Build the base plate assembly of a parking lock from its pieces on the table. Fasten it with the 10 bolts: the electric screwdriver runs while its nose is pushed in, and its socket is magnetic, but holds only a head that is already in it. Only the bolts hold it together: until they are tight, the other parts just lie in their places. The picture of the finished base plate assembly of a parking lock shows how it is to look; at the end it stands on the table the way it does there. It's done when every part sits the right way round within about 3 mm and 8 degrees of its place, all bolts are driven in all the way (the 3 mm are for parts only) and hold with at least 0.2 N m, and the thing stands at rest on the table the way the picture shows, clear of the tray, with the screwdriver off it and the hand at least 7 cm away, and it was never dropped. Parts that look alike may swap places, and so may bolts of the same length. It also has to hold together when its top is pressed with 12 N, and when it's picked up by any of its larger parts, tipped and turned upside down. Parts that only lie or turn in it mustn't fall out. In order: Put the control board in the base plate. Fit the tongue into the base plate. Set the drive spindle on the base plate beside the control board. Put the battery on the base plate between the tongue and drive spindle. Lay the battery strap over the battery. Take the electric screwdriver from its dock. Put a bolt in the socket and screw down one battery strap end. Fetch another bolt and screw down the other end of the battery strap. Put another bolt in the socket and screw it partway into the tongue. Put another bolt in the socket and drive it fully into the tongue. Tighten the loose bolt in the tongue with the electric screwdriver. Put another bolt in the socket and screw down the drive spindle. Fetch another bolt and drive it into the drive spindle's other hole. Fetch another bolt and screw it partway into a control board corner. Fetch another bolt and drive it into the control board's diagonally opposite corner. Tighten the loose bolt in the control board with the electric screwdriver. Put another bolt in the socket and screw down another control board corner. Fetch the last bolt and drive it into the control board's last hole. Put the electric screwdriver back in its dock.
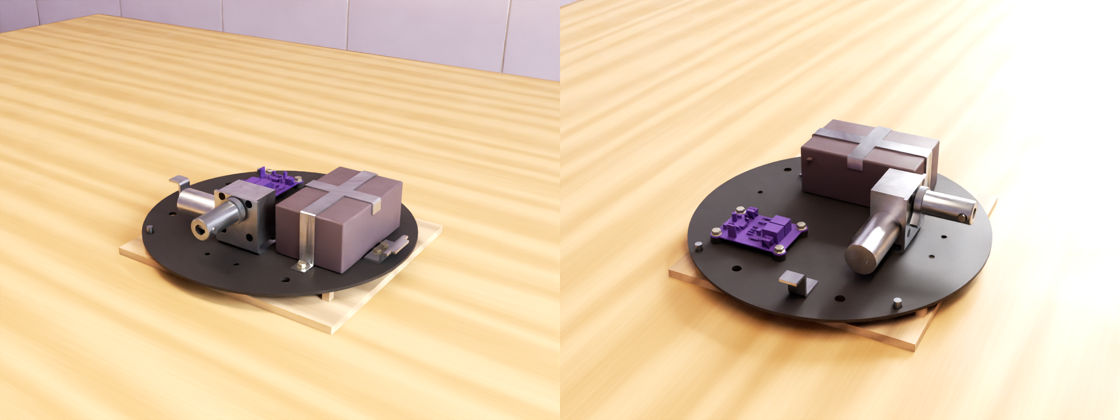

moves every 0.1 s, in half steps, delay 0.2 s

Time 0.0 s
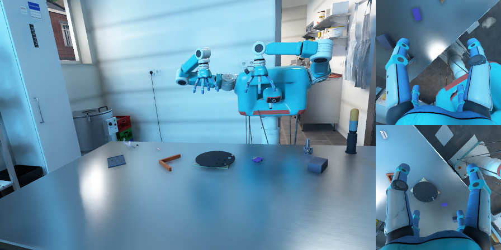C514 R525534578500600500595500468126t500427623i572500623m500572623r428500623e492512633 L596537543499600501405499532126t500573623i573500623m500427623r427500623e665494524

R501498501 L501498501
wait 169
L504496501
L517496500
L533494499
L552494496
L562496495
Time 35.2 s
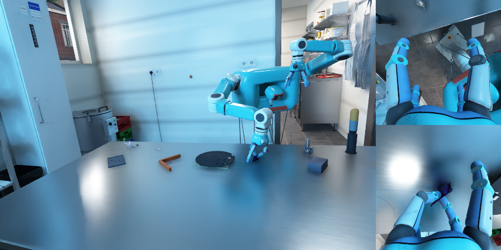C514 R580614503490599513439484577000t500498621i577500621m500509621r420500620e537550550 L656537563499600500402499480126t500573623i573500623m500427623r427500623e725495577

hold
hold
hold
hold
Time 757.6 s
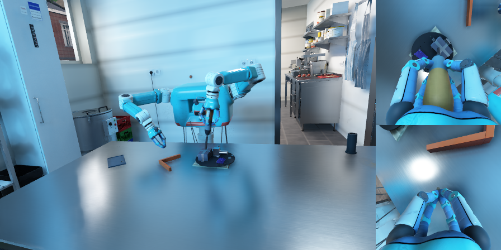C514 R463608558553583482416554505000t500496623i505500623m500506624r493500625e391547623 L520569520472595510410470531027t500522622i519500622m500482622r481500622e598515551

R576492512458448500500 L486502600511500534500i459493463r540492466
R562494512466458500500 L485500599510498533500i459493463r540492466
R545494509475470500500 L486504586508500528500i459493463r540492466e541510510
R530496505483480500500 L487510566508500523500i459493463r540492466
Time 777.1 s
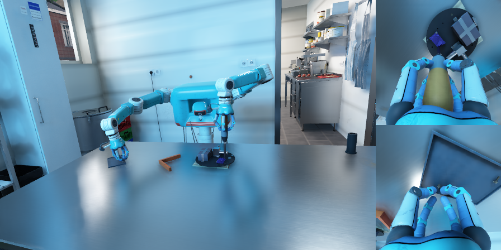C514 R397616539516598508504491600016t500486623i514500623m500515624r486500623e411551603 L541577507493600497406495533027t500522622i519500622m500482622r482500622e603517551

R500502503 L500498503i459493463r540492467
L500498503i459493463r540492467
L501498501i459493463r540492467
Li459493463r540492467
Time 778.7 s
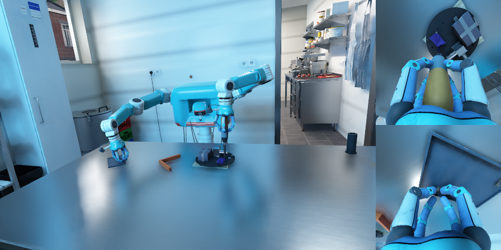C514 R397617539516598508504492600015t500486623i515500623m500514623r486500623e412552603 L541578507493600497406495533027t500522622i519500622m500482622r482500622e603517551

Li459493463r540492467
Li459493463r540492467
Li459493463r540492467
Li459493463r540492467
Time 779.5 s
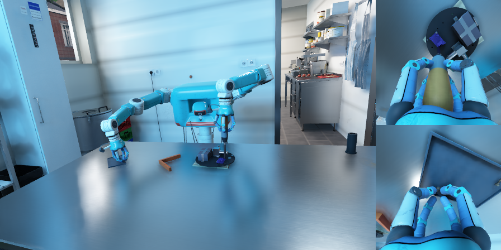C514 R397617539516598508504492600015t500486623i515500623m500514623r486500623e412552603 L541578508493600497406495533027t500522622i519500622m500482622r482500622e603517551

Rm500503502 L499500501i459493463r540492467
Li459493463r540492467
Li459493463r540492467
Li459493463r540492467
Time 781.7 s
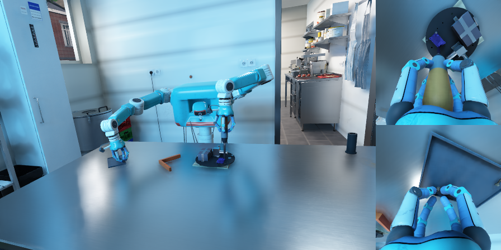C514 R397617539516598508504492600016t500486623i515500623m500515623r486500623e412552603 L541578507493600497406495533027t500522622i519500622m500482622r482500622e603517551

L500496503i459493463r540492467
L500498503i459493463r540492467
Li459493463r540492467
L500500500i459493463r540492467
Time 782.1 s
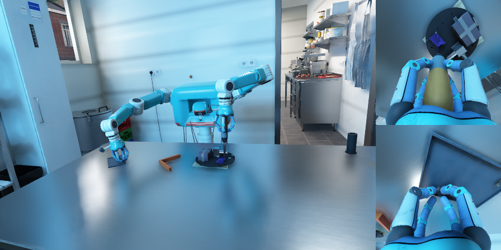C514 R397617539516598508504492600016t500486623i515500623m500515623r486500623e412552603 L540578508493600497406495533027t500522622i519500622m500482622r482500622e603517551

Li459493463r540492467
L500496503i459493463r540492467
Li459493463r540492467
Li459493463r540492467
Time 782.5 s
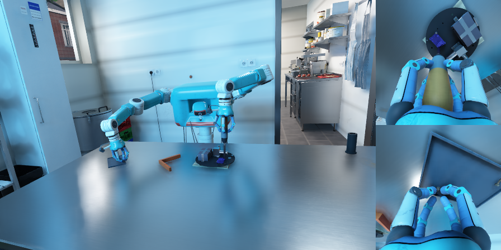C514 R397617539516598508504492600016t500486623i515500623m500515623r486500623e412552603 L540579507493600497406495533027t500522622i519500622m500482622r482500622e602517551

Li459493463r540492467
Li459493463r540492467
Li459493463r540492467
Li459493463r540492467
Li459493463r540492467
Li459493463r540492467
Li459493463r540492467
Li459493463r540492467
Li459493463r540492467
Li459493463r540492467
Li459493463r540492467
Rm500505503 Li459493463r540492467
Li459493463r540492467
Li459493463r540492467
Li459493463r540492467
Rm500505502 Li459493463r540492467
L501492501i459493463r540492467
L501490501i459493463r540492467
Li459493463r540492467
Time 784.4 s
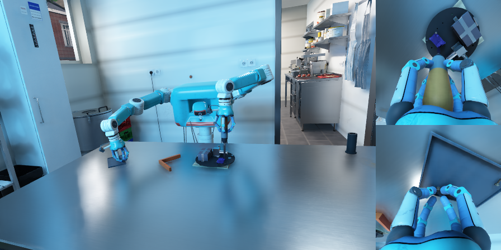C514 R397617539516598508504492600015t500486623i515500623m500514624r486500623e412552603 L540579507493600497406495533027t500522622i519500622m500482622r482500622e603517551

L500494500i459493463r540492467
Li459493463r540492467
L500498503i459493463r540492467
L500500503i459493463r540492467
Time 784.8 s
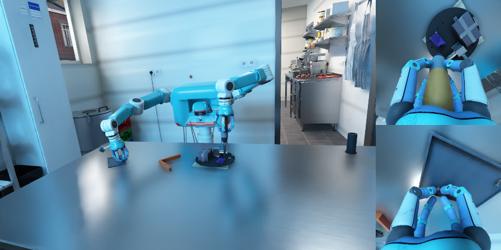C514 R397617539516598508504492600015t500486623i515500623m500515623r486500623e412552603 L541578507493600497406495533027t500522622i519500622m500482622r482500622e603517551

L500500500i459493463r540492467
Rm500505501 Li459493463r540492467
Li459493463r540492467
Li459493463r540492467
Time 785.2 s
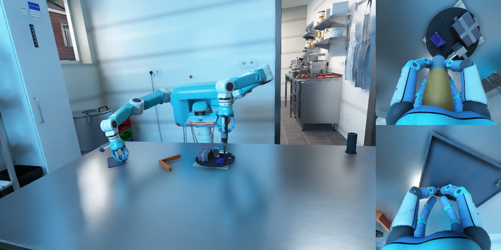C514 R397617539516598508504492600015t500486623i515500623m500514623r486500623e412552603 L540579507493600497406495533027t500522622i519500622m500482622r482500622e602518551

Rm500505502 Li459493463r540492467
Li459493463r540492467
Li459493463r540492467
Li459493463r540492467
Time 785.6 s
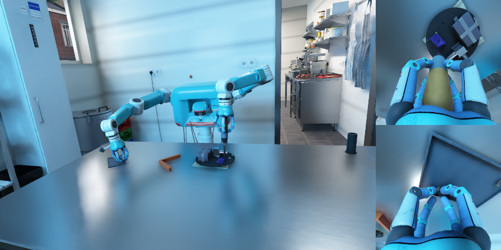C514 R397617539516598508504492600016t500486623i515500623m500515623r486500623e412552603 L540579507493600497406495533027t500522622i519500622m500482622r482500622e602518551

Li459493463r540492467
Li459493463r540492467
Li459493463r540492467
Li459493463r540492468
Ri500500501 Li459493463r540492468
Li459493463r540492467
Li459493463r540492467
Rm500504502 Li459493463r540492468
Rm500503502 Li459493463r540492468
Li459493463r540492468
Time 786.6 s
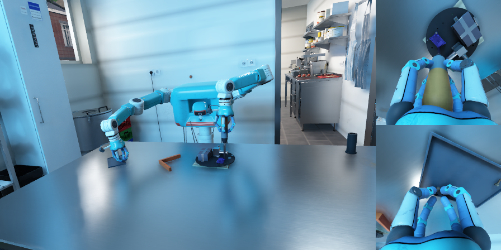C514 R397617539516598507504492600017t500486623i514500623m500516623r486500623e412552603 L541579507493600497406495533027t500522622i519500622m500482622r482500622e602518551

Li459493463r540492468
Ri500500499 Li459493463r540492468
Li459493463m500541464r540492467
Rm500503502 Li459493463r540492468
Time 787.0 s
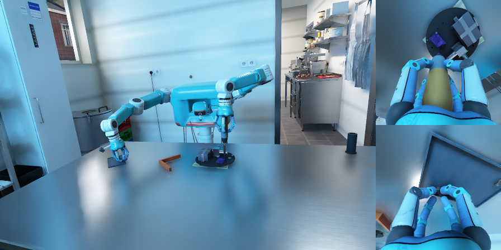C514 R396617539516598508504492600016t500486623i514500624m500515623r486500623e412552603 L541579507493600497406495533027t500522622i519500622m500482622r482500622e602518551

Ri501500500 Li459493463m500541463r540492467
Li459493463r540492467
Li459493463r540492467
Rm500503501 Li459493463r540492468
Li459493463r540492468
Li459493463r540492468
Li459493463r540492468
Li459493463r540492468
Li459493463r540492468
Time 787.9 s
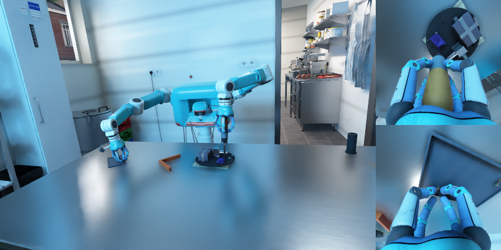C514 R397617539516598508504492600016t500486623i515500623m500515623r486500623e412552603 L541579507493600497406495533027t500522622i519500622m500482622r482500622e602518551

L501494501i459493463r540492468
L501490501i459493463r540492468
Li459493463r540492467
Rm500502501 L500492503i459493463r540492467
Li459493463r540492467
L500496503i459493463r540492467
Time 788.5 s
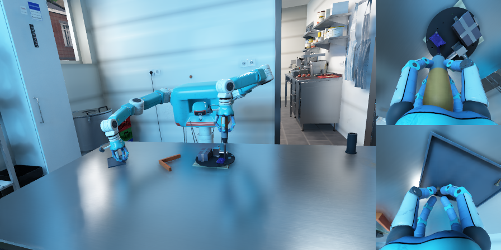C514 R396617539516598508504491600016t500486623i515500623m500515623r486500623e412552603 L541578507493600497406495533027t500522622i519500622m500482622r482500622e603517551

L500498503i459493463r540492467
L500500503i459493463r540492467
Li459493463r540492467
Li459493463r540492467
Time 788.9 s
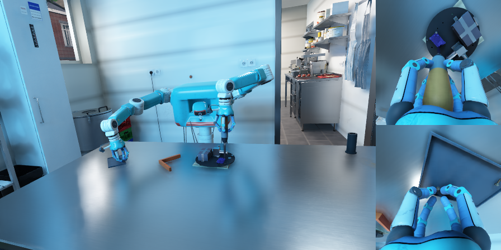C514 R397617539516598508504492600016t500486623i515500623m500515623r486500623e412552603 L541578507493600497406495533027t500522622i519500622m500482622r482500622e603517551

L500498500i459493463r540492467
Li459493463r540492467
Rm500501501 Li459493463r540492467
Li459493463r540492468
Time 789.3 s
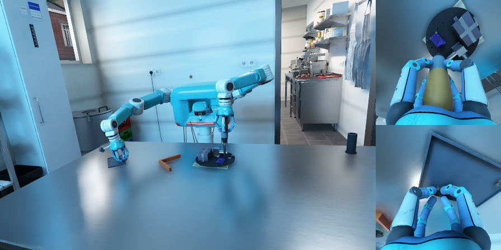C514 R397617539516598508504492600016t500486623i515500623m500515623r486500623e412552603 L541579507493600497406495533027t500522622i519500622m500482622r482500622e603518551

Li459493463r540492468
Li459493463r540492467
Li459493463r540492467
Li459493463r540492467
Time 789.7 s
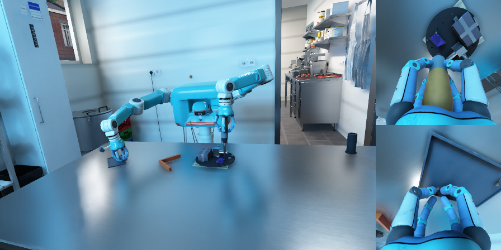C514 R397617539516598508504491600016t500486623i515500623m500515623r486500623e412552603 L541579507493600497406495533027t500522622i519500622m500482622r482500622e603518551

Li459493463r540492468
Li459493463r540492468
Li459493463r540492468
Li459493463r540492467
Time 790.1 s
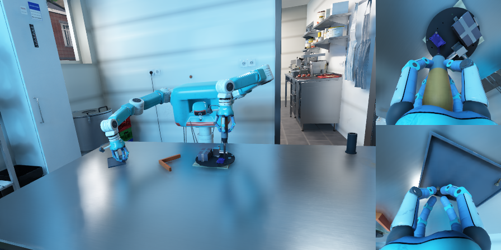C514 R397617539516598508504491600016t500486623i515500623m500515623r486500623e412552603 L541579507493600497406495533027t500522622i519500622m500482622r482500622e603518551

Li459493463r540492467
Rm500501500 Li459493463r540492468
Li459493463r540492468
Li459493463r540492468
Li459493463r540492468
Rm500501501 Li459493463r540492468
Li459493463r540492468
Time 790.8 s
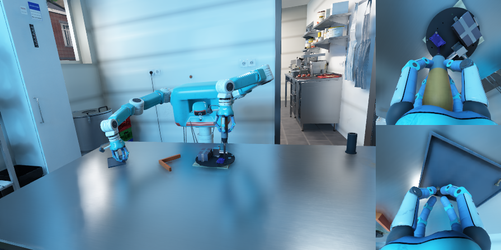C514 R397617539516598508504491600016t500486623i515500623m500515623r486500623e412552603 L541579507493600497406495533027t500522622i519500622m500482622r482500622e603518551

Li459493463r540492468
Li459493463r540492468
Li459493463r540492468
Li459493463r540492468
Li459493463r540492468
Li459493463r540492468
Li459493463r540492468
Li459493463r540492468
Li459493463r540492468
L500494503i459493463r540492468
L500492503i459493463r540492468
Rm500500501 L501490501i459493463r540492467
L500490500i459493463r540492467
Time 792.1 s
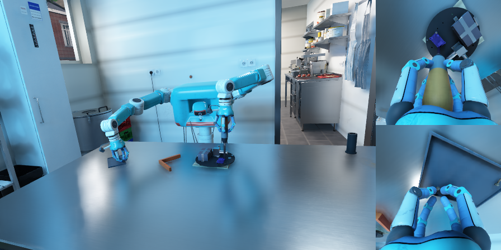C514 R397617539516598508504491600016t500486623i515500623m500515623r486500623e412552603 L541579507493600497406495533027t500522622i519500622m500482622r482500622e603517551

L500494500i459493463r540492467
Li459493463r540492467
L500498503i459493463r540492467
L500500503i459493463r540492467
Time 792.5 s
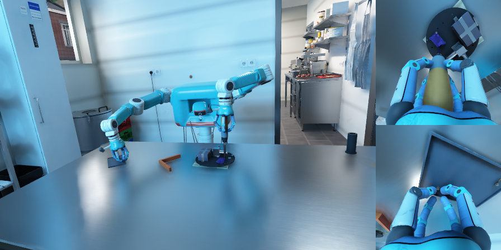C514 R397617539516598508504491600016t500486623i515500623m500515623r486500623e412552603 L541578507493600497406495533027t500522622i519500622m500482622r482500622e603517551

Li459493463r540492467
L501498501i459493463r540492467
Li459493463r540492467
Li459493463r540492468
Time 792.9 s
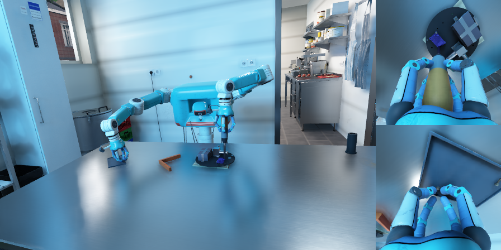C514 R396617539516598508504491600016t500486623i515500623m500515623r486500623e412552603 L541579507493600497406495533027t500522622i519500622m500482622r482500622e603518551

Li459493463r540492468
Li459493463r540492468
Li459493463r540492468
Li459493463r540492468
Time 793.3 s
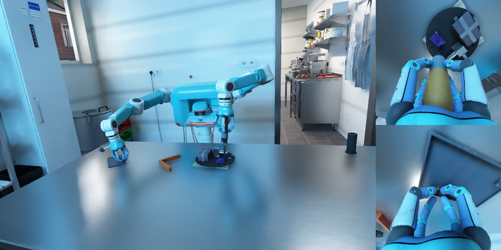C514 R397617539516598508504491600016t500486623i515500623m500515623r486500623e412552603 L541579507493600497406495533027t500522622i519500622m500482622r482500622e603518551

Li459493463r540492468
Li459493463r540492468
Li459493463r540492468
Li459493463r540492468
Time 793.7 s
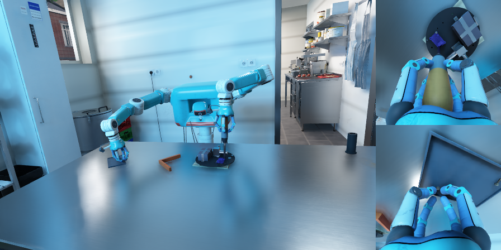C514 R397617539516598508504491600016t500486623i515500623m500515623r486500623e412552603 L541579507493600497406495533027t500522622i519500622m500482622r482500622e603518551

Rm500501500 Li459493463r540492468
Li459493463r540492468
Li459493463r540492468
Li459493463r540492468
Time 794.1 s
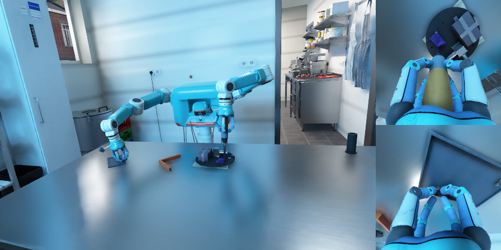C514 R397617539516598508504491600016t500486623i515500623m500515623r486500623e412552603 L541579507493600497406495533027t500522622i519500622m500482622r482500622e603518551

Li459493463r540492468
Li459493463r540492468
Li459493463r540492468
Rm500501501 Li459493463r540492468
L499494501i459493463r540492468
L499492501i459493463r540492468
L500490500i459493463r540492467
Li459493463r540492467
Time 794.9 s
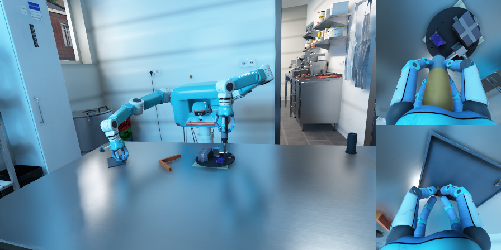C514 R397617539516598508504491600016t500486623i515500623m500515623r486500623e412552603 L541578507493600497406495533027t500522622i519500622m500482622r482500622e603518551

Rm500500501 Li459493463r540492467
Li459493463r540492467
L501496501i459493463r540492467
L500500500i459493463r540492467
L499500501i459493462r540492467
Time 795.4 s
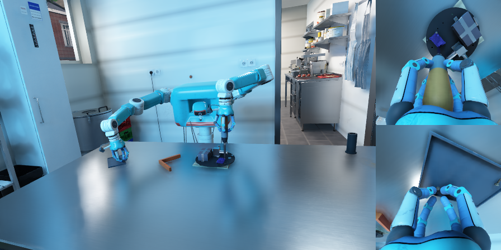C514 R397617539516598508504491600016t500486623i515500623m500515623r486500623e412552603 L541578507493600497406495533027t500522622i519500622m500482622r482500622e603517551

Li459493463m500541464r540492468
Li459493463r540492468
Li459493463r540492468
Li459493463m500541463r540492467
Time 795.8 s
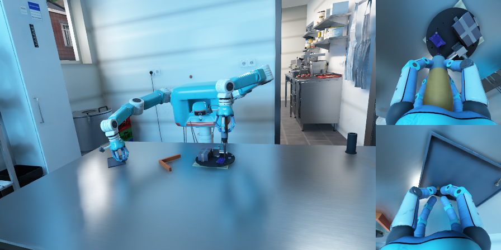C514 R397617539516598508504491600016t500486623i515500623m500515623r486500623e412552603 L541578507493600497406495533027t500522622i519500622m500482622r482500622e602518551

Li459493463r540492467
Li459493463r540492468
Li459493463m500541464r540492468
Li459493463r540492468
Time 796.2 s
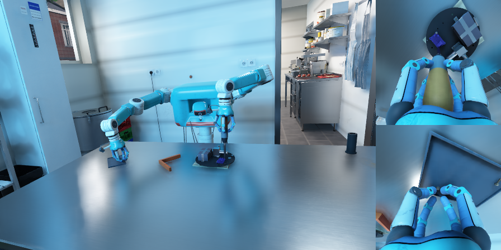C514 R397617539516598508504491600016t500486623i515500623m500515623r486500623e412552603 L541578507493600497406495533027t500522622i519500622m500482622r482500622e602518551

Li459493463r540492468
Li459493463r540492468
Rm500501500 Li459493463r540492468
Li459493463r540492468
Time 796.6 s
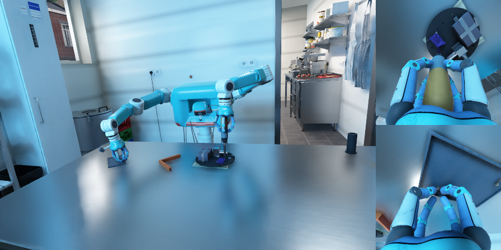C514 R397617539516598508504491600016t500486623i515500623m500515623r486500623e412552603 L541578507493600497406495533027t500522622i519500622m500482622r482500622e602518551

Li459493463r540492468
Li459493463r540492468
Li459493463r540492468
Li459493463r540492468
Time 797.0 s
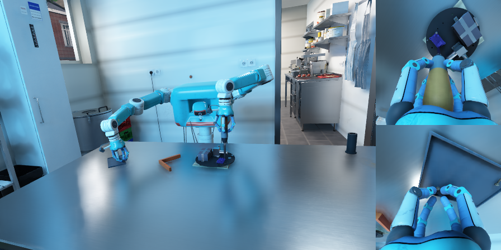C514 R397617539516598508504491600016t500486623i515500623m500515623r486500623e412552603 L540578507493600497406495533027t500522622i519500622m500482622r482500622e602518551

Li459493463r540492468
Li459493463r540492468
Li459493463r540492468
Li459493463r540492468
Rm500501501 L501494501i459493463r540492468
L501492501i459493463r540492468
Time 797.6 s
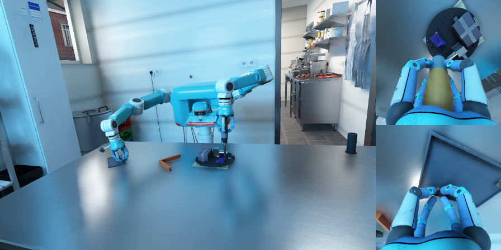C514 R397617539516598508504491600016t500486623i515500623m500515623r486500623e412552603 L541578507494600497406495533027t500522622i519500622m500482622r482500622e602518551

L500490503i459493463m500541463r540492467
Rm500500501 L497492503i459493463r540492467
Li459493462r540492467
L499496501i459493463r540492468
L500498503i459493463r540492468
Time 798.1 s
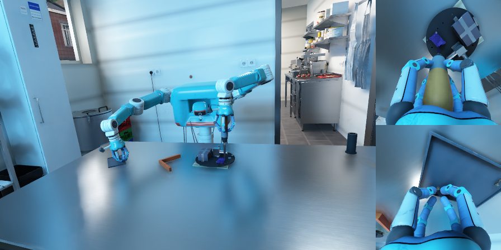C514 R397617539516598508504491600016t500486623i515500623m500515623r486500623e412552603 L540578507493600497406495533027t500522622i519500622m500482622r482500622e602517551

L500502503i459493463r540492468
Li459493463r540492468
Li459493463m500541464r540492468
Li459493463r540492468
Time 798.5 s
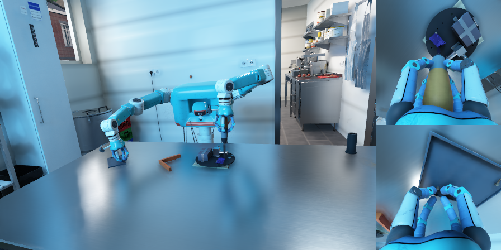C514 R397617539516598508504491600016t500486623i515500623m500515623r486500623e412552603 L540579507493600497406495533027t500522622i519500622m500482622r482500622e602518551

Li459493463r540492468
Li459493463r540492468
Li459493463r540492468
Li459493463r540492468
